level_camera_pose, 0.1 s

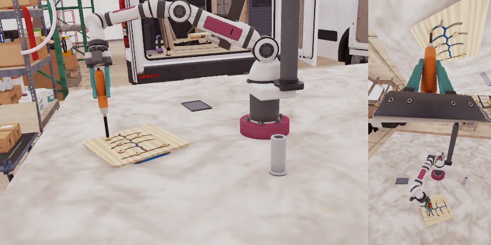R -284 259 1144, 4 91 -41, 100 0 10, 31. Camera 443, -2 31 95, 100 6 0
R429565536504591459600500510031

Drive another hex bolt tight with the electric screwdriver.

R429564536503591459600501510000
